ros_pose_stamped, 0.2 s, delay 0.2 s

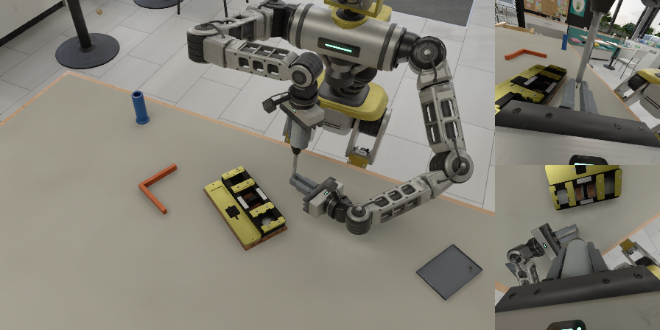R 380 1 1016, 0 0 -100, -50 -87 0, 38. L 384 11 866, -34 -93 -12, -94 34 0, 11. Base. Camera 1163 249 1799, -61 -30 -74, -45 89 0
right_pose: {position: {x: 0.3796, y: 0.0011, z: 1.0163}, orientation: {x: -0.966, y: 0.259, z: -0.001, w: 0.002}}
right_gripper: {position: 0.0376}
left_pose: {position: {x: 0.3838, y: 0.0109, z: 0.8664}, orientation: {x: 0.429, y: -0.613, z: 0.379, w: 0.544}}
left_gripper: {position: 0.0105}
base: {forward: 0.0000, left: 0.0000, turn_left: 0.000}

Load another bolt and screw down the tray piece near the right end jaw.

right_pose: {position: {x: 0.3861, y: -0.0007, z: 1.0310}, orientation: {x: -0.966, y: 0.259, z: -0.001, w: 0.001}}
right_gripper: {position: 0.0276}
left_pose: {position: {x: 0.3887, y: 0.0399, z: 0.8643}, orientation: {x: 0.434, y: -0.623, z: 0.374, w: 0.532}}
left_gripper: {position: 0.0101}
